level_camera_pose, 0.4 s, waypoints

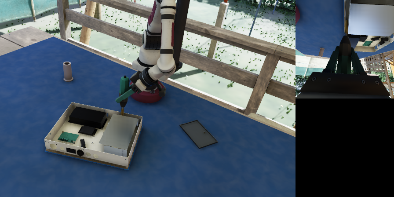R -48 626 865, -64 75 17, -26 0 -97, 34. Camera 768, 6 58 81, 100 -9 0
R488656466436575517474500403034

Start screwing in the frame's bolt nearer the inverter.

R488656466436575518474500403000
